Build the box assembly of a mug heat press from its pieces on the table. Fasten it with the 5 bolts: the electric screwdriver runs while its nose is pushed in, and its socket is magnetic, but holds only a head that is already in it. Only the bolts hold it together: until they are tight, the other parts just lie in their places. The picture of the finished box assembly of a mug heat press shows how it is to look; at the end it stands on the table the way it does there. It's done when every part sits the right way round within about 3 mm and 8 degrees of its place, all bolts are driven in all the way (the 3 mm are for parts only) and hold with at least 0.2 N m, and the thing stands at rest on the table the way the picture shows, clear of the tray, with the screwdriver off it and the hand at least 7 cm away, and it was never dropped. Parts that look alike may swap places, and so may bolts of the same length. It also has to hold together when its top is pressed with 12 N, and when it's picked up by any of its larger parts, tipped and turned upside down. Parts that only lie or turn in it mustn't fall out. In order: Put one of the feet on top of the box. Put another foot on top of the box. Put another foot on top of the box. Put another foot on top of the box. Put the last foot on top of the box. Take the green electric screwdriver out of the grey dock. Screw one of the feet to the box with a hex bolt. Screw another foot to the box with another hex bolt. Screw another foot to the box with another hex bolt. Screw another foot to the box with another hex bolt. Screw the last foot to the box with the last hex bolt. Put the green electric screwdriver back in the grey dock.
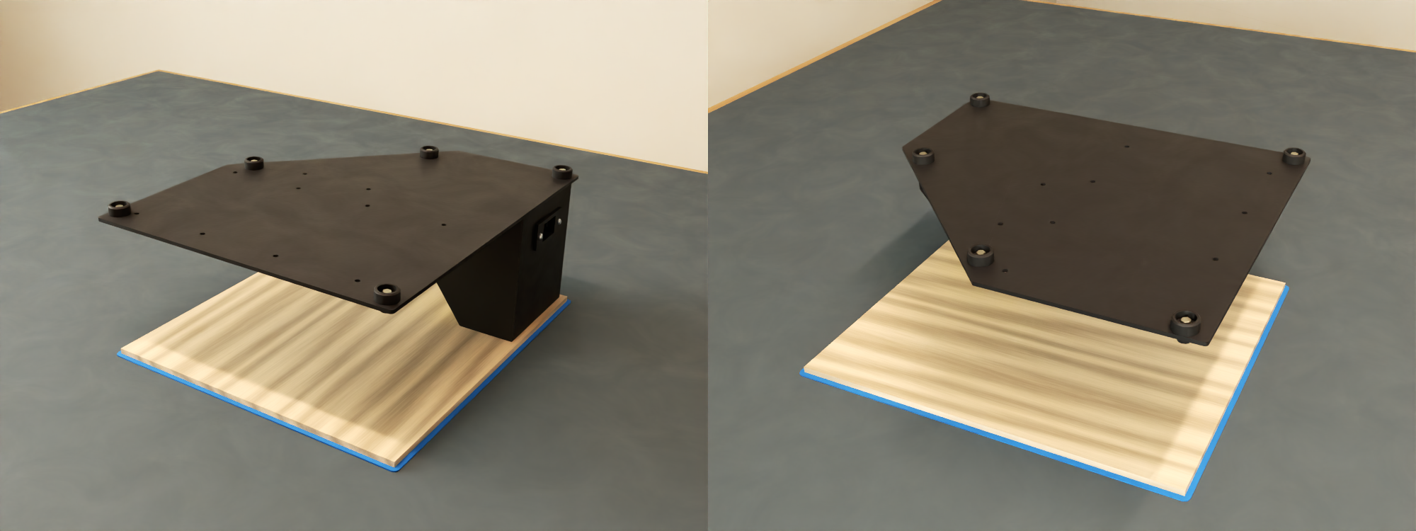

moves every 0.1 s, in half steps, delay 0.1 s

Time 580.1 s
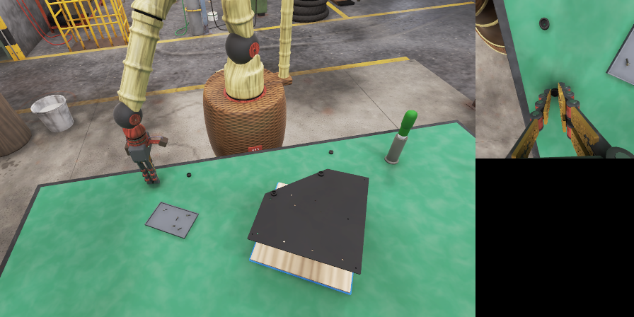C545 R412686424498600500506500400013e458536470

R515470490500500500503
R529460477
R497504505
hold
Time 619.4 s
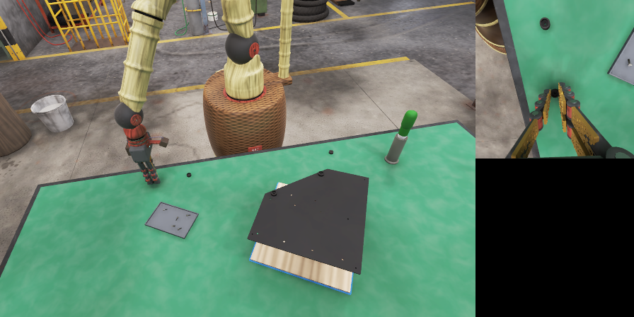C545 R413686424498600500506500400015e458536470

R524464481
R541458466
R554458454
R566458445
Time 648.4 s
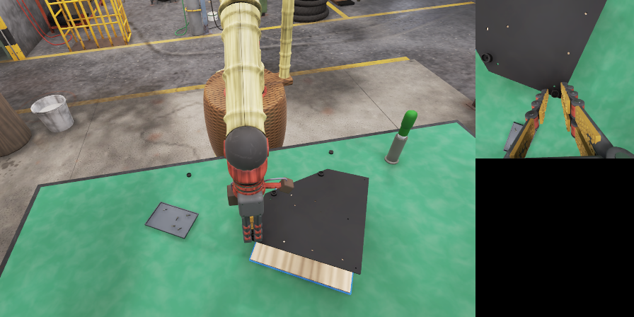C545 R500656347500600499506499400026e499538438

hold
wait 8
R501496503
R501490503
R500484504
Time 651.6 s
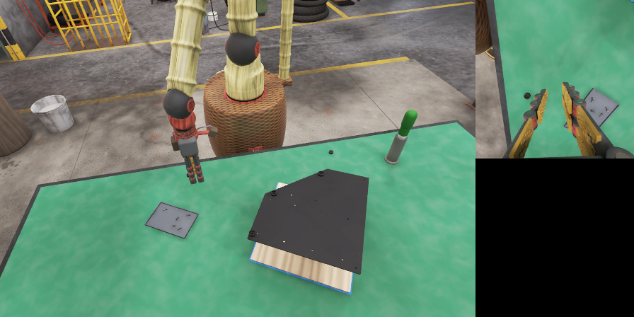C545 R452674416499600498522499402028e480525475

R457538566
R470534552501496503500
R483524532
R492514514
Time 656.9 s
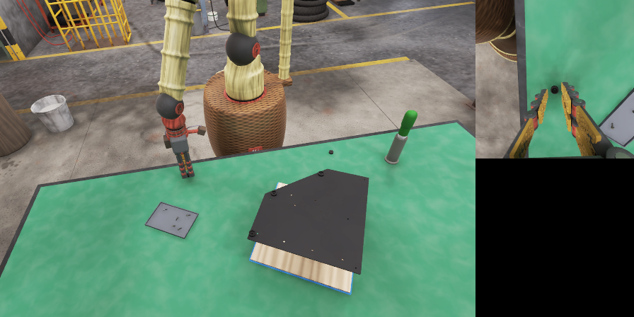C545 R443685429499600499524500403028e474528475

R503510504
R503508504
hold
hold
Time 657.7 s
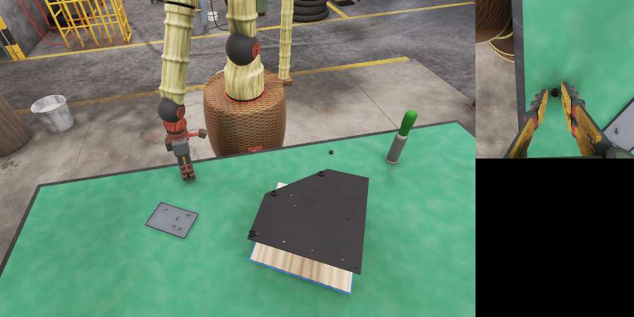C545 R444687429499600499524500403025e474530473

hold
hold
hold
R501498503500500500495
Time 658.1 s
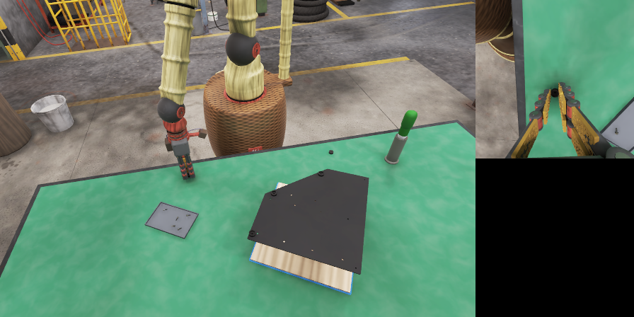C545 R444687429499600499524500403016e474530473

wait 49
R501496503
R499490502
R503482499
R512468491
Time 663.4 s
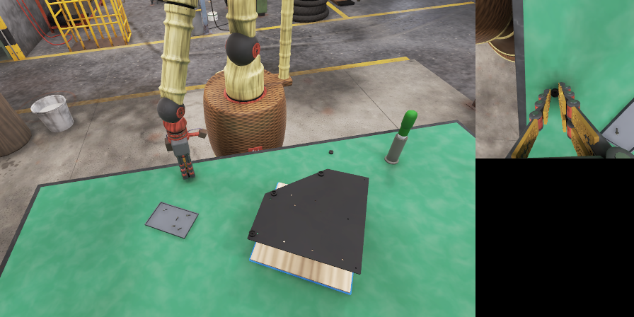C545 R443687429499600499524500403015e474529474

R525458479
R540450465
R555450453
R567450441
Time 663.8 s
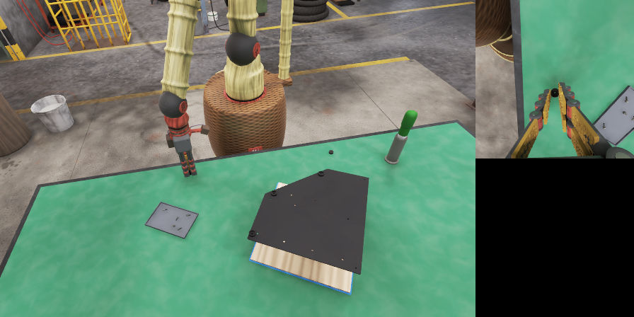C545 R449679424498600500524500403015e480525476

R573454433
R577456430
R577456430
R578454433
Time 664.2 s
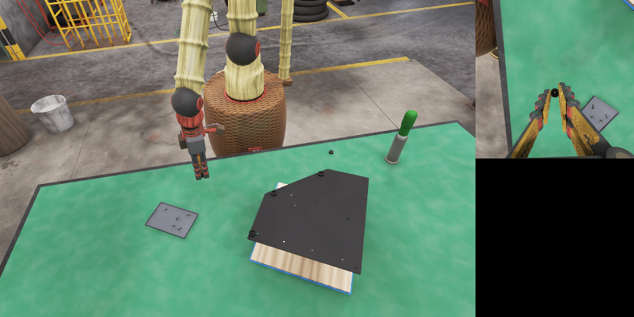C545 R464670410498600500524500403015e487523474

R578454433
R580454432
R580454432
R578452431
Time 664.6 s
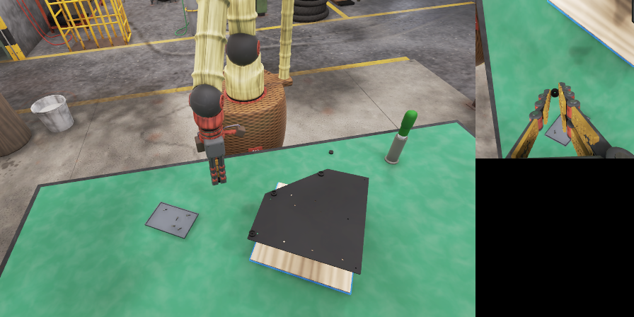C545 R480661396498600500524500403015e493521470

R575452434
R573452433
R573458433
R575466429
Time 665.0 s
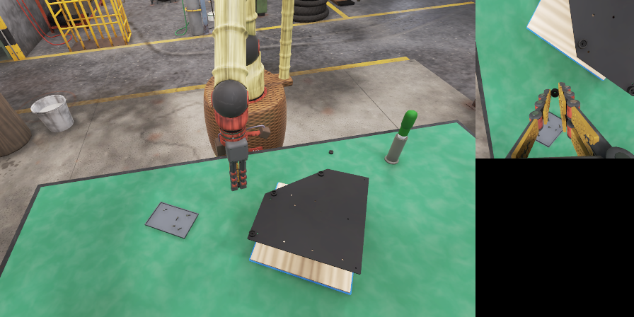C545 R495652382498600500524500403015e499522465

R579474427
R580484425
R580490425
R580496428
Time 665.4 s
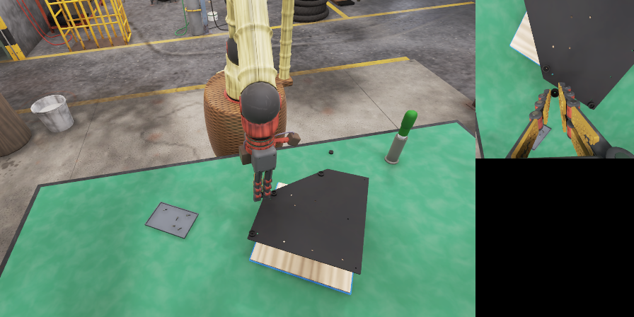C545 R511648367498600500524500403015e505527454

R580496428
R579496427
R579496427
R577496426
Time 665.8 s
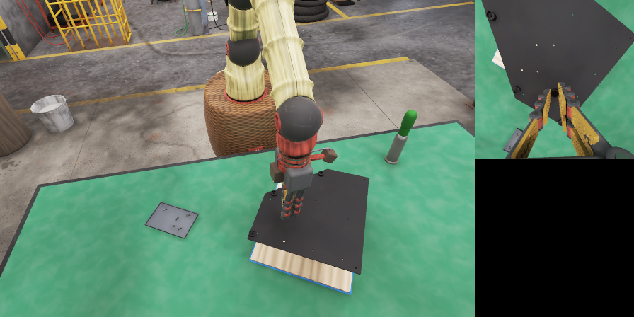C545 R528647352499600500524500403015e513535442

R578498424
R579498422496500498500
R580502425
R577508430
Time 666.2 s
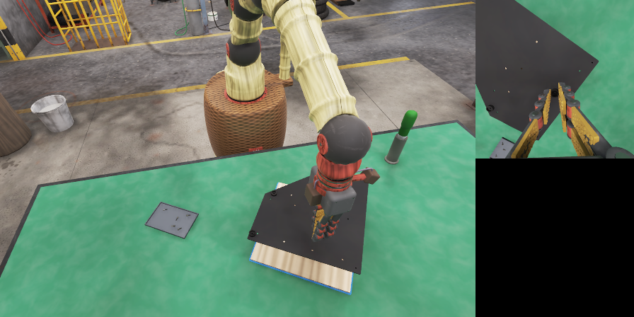C545 R544647336499600500524500403015e521547430

R570518438
R554524452
R534524466
R516516484
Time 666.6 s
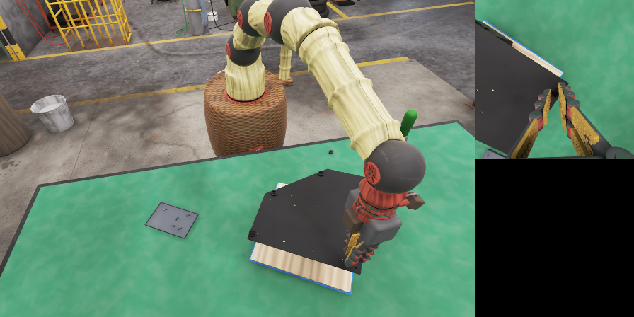C545 R558652324499600500524500403015e528561420

R503510495
hold
R496500503
hold
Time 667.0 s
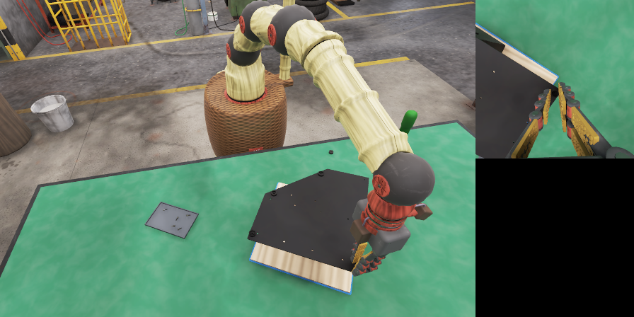C545 R559654322499600499524499403015e528563420

hold
hold
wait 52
R495498504
R495502504
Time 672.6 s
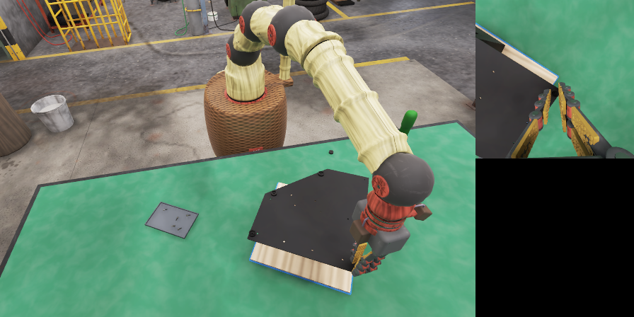C545 R559654322499600499524499403015e528563420

R494504503
R496504503
R496502503
R496500503500500500514
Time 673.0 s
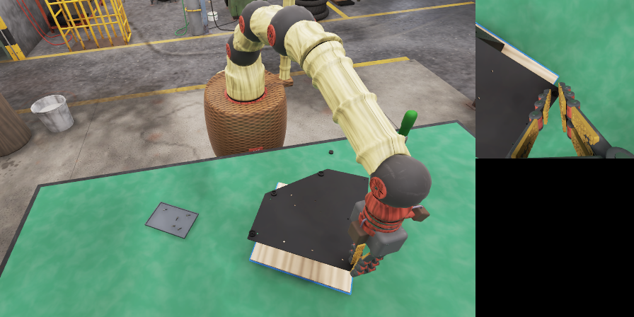C545 R559656322499600499524499403015e528563419

R496496503500500500510
hold
hold
hold
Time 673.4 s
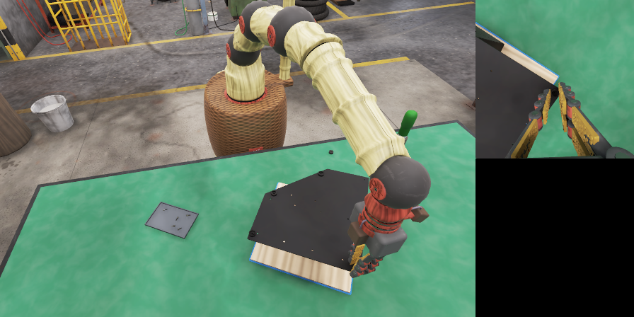C545 R559656322499600499524499403024e528563419

hold
hold
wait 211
R498490504
R498482504
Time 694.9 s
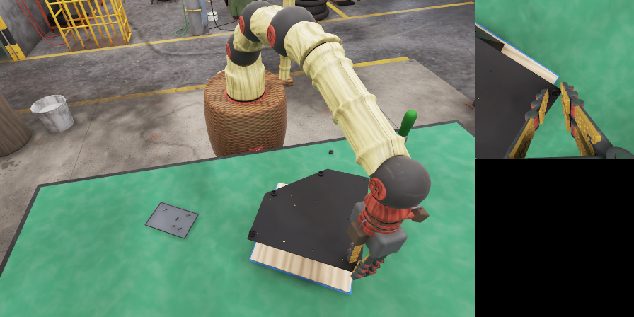C545 R559656322499600499524499403026e528563419

R499472511500494500500
R500468521500486500505
R503466536500474500500
R505468553500462500500
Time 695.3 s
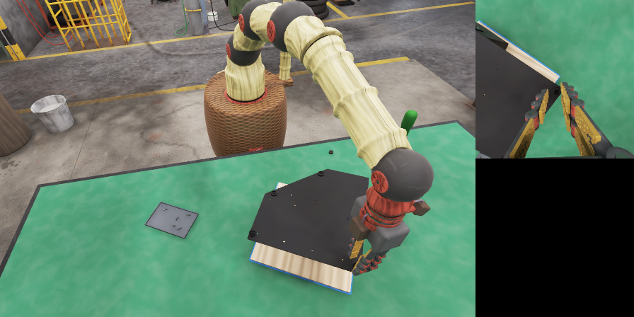C545 R559651325499600499530499405026e528558423

R508474566500450500500
R510482574500444500505
R509490575500442500497
R507494575500440500500
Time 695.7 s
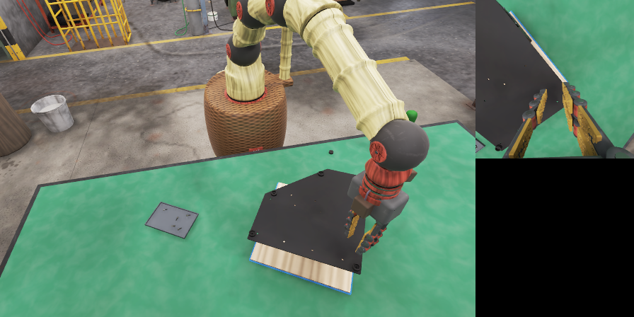C545 R561647338499600498561499421031e528545434

R507496575503440499500
R512496575503440499507
R512498575502442501500
R511498576502442501500
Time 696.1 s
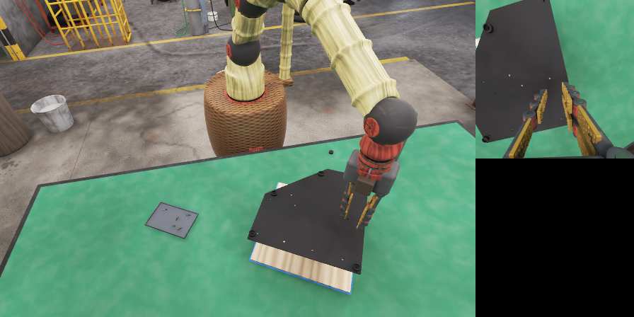C545 R563647352500600498588499453028e528537444

R508496577502442501500
R506494576500440500500
R508494577500440500500
R510496578503440499500
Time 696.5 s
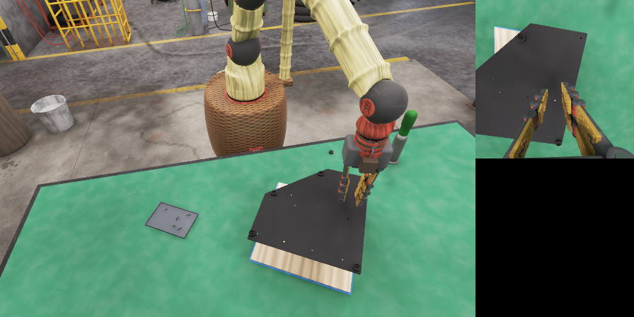C545 R565647367500600497600500493028e527529454

R509494575503442499500
R509496575502442501500
R509494575500442500500
R511496576502440501500
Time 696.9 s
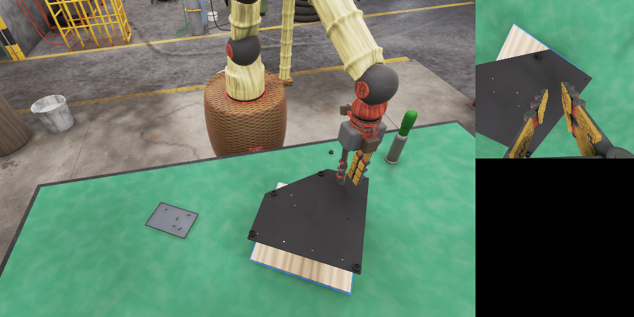C545 R567647382501600498594500534028e526524464

R508496577502440501500e495490543
R508498577502440501500
R507504579501442498500
R508510577501442498500
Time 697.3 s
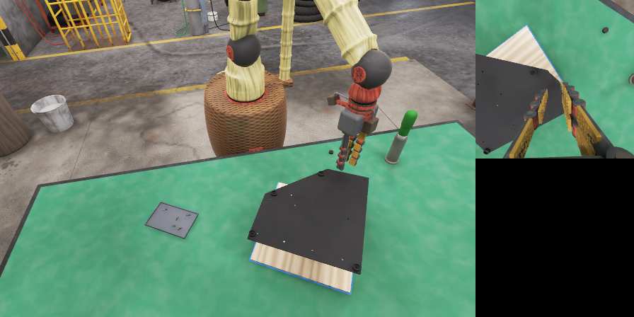C545 R570647397501600498571501570028e524521475

R508526577503440499500
R510538574502440501500
R510550574502442501500
R510552574500442500500
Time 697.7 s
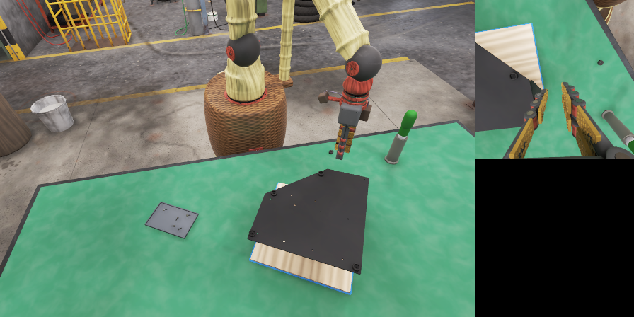C545 R572654412501600498536501593028e524520480

R511554576501440498500
R513552577501440498500
R511554576501442498500
R506556576500442500500
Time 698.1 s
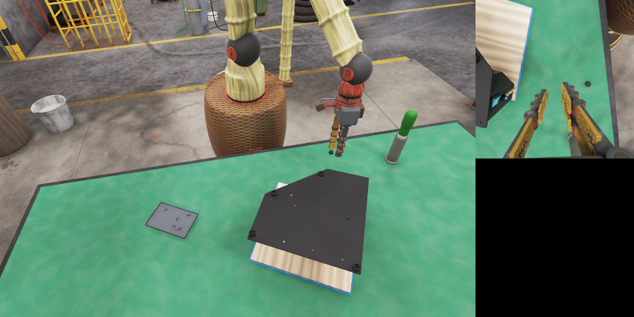C545 R576665427501600499495501600028e527522484

R505554574501442498500
R505552571501444498500
R504548559501454498500
R504546548500464500500
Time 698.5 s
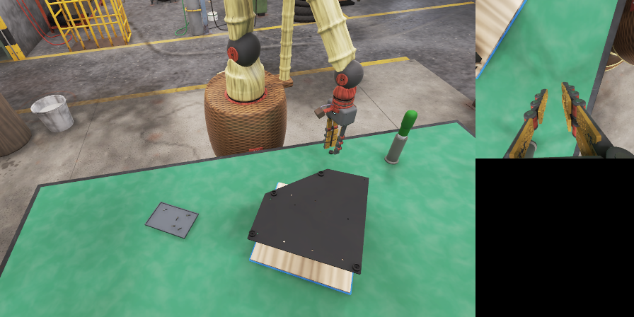C545 R578677442501600499457501590028e531525485

R503534529501478498500
R500524513503490499500
R498508504501496498500
hold
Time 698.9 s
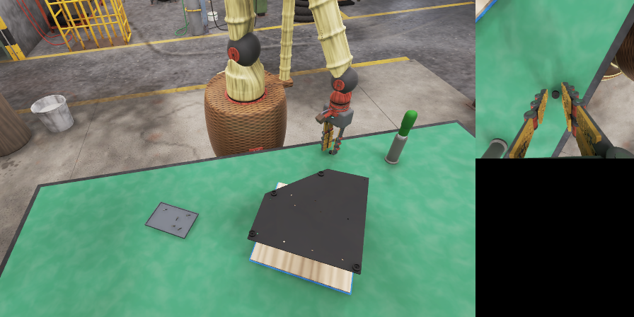C545 R579684447501600500445501583028e534527484

R499496502
hold
hold
hold
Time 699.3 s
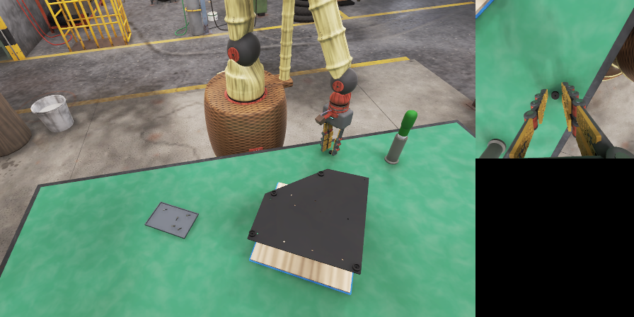C545 R579684447502600500444501583028e534527484

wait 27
R496500503
R495504502
R495510502
R495510502
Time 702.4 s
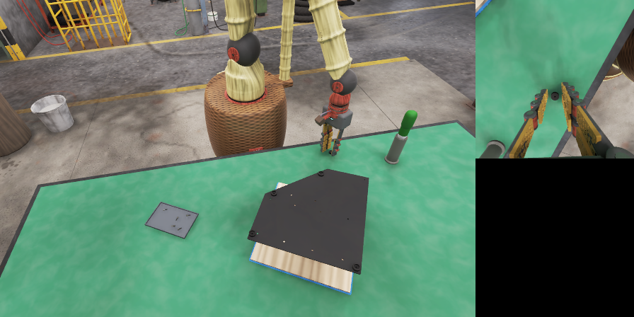C545 R578686447502600500444501583028e534528484

R496508503
R497502501
hold
R497496501500500500485
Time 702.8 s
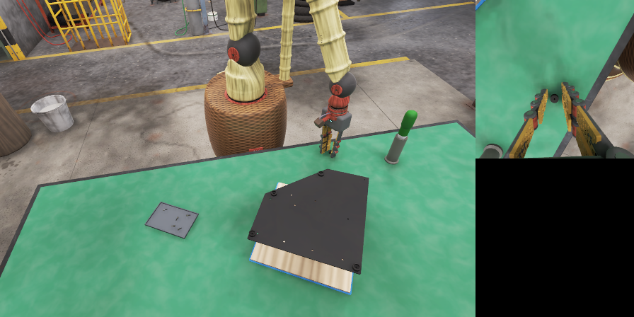C545 R578687447502600500444501583028e535529483

hold
hold
hold
hold
R499498502
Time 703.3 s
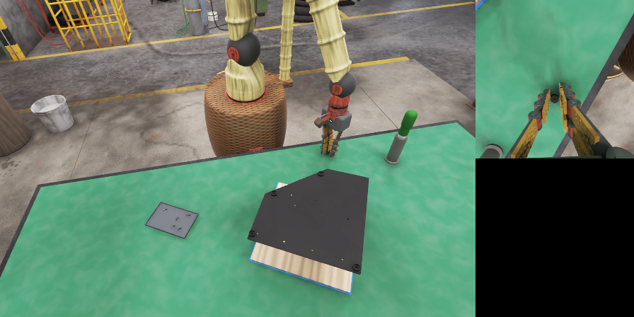C545 R578687447502600500444501583016e535529483

hold
R499498502500500500496
hold
hold
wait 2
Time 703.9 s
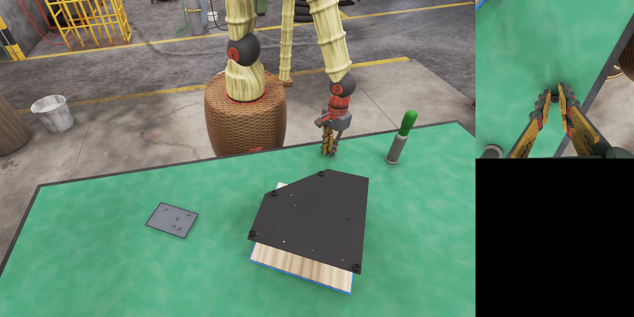C545 R578687447501600500444501583016e535529483

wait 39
R497496501
R499492502
R498488504498500504500
R500484504493500510500
R500484504489500517500
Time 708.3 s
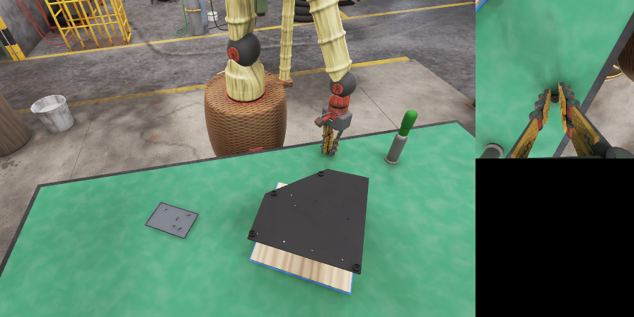C545 R578686447500600499444501583016e535528484

R503486506485500524500
R502490505481502531500
R504492505477502533500
R504494502476500532500
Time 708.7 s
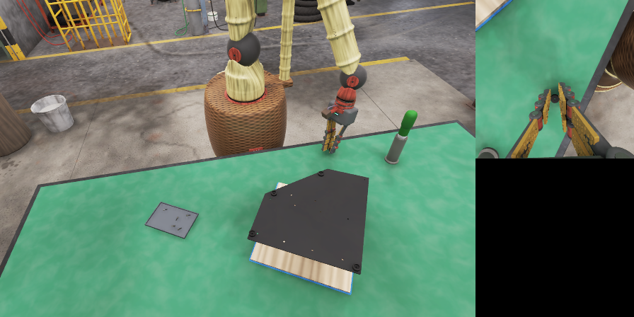C545 R579684448482598488445500583016e543530488

R505494503477500533500
R504494505477500533500
R503494506477500533500
R503496506477500533500
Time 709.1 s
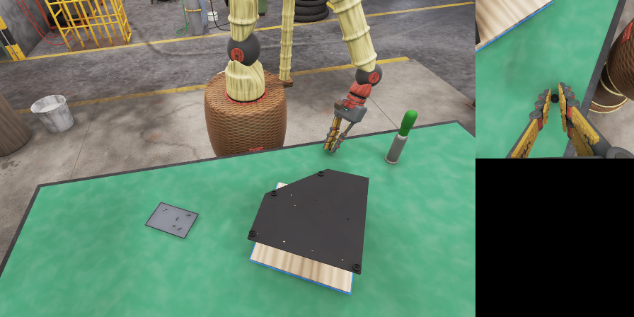C545 R581684449460588473445500583016e555537491

R503498506477500533500
R504498505477500533500
R504500505477500533500
R504498505477500533500
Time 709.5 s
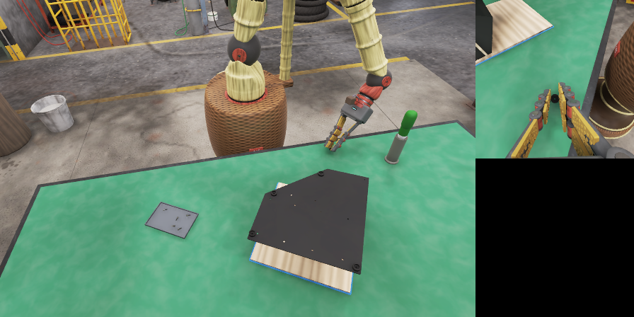C545 R582684450442571461445501583016e569548494

R503500506476500535500
R503500506477500533500
R502502505479500534500
R502500505481500531500
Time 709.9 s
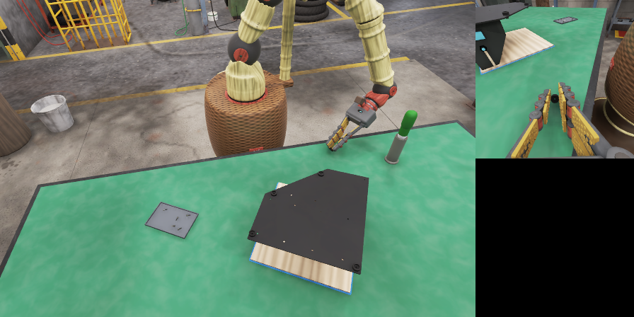C545 R583684451427549452445501584016e582563496

R501502503484500525500
R499502502488500518500
R496502503493500510500
R497500501
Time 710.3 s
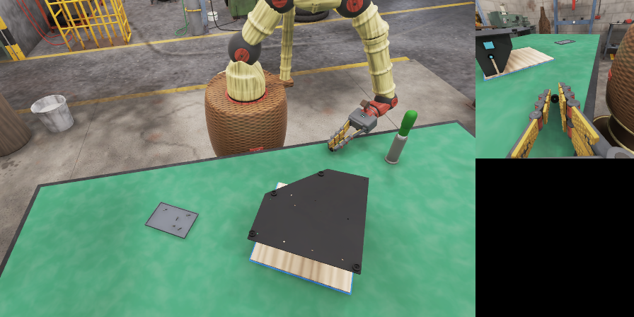C545 R584685451420531448445500584016e588573497

R497498501499500502500
hold
R497498501500500500500
hold
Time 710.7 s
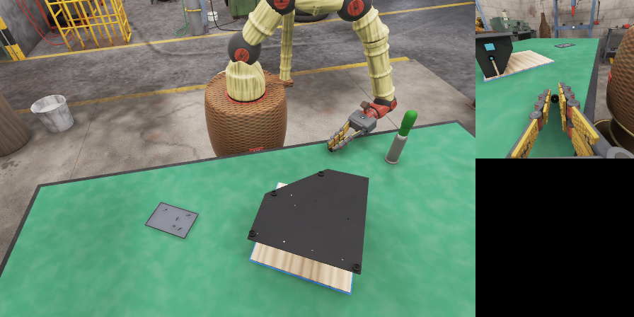C545 R584686451420529447445500584016e588574497

hold
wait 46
R499498502
R498500504
R498502504
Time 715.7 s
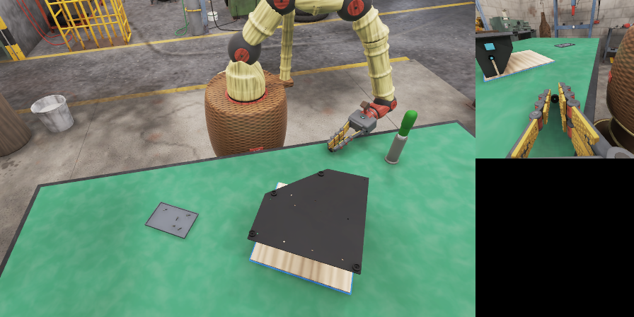C545 R584686451420530447445501584016e588574497

R497502501500500500515
R497500501500500500511
hold
hold
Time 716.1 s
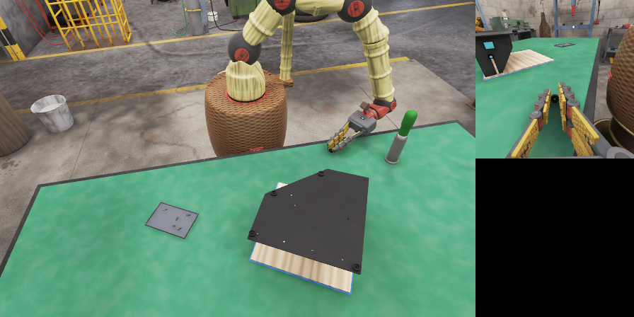C545 R584687452420529447445500584019e589574497

R497498501
hold
hold
hold
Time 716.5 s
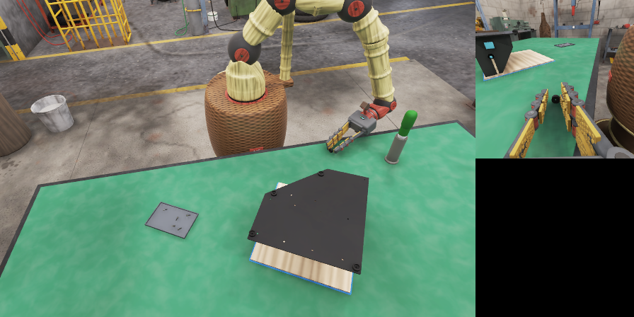C545 R584687452420529447445500584026e589574497

hold
hold
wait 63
R499492502
R499486502
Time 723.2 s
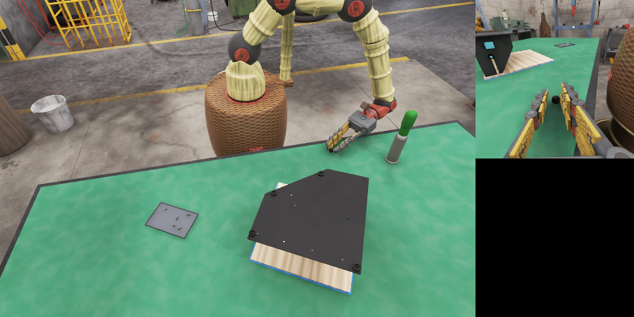C545 R584687452420529447445500584026e589574497

R497478501502500496500
R495472502504500493504
R495472502508502486500
R492476502513502480500
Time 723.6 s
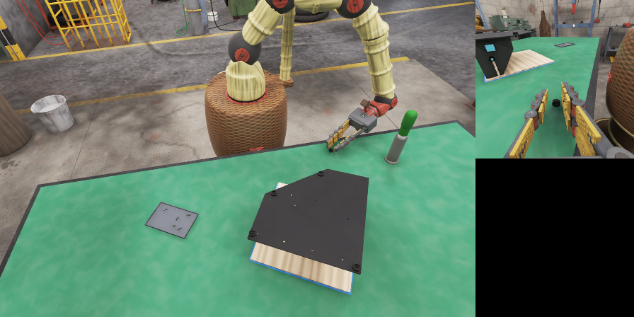C545 R584683452421533448445501583027e585567497

R490484501517502473500
R488488500521504470496
R488494500523504467500
R488496500523504467500
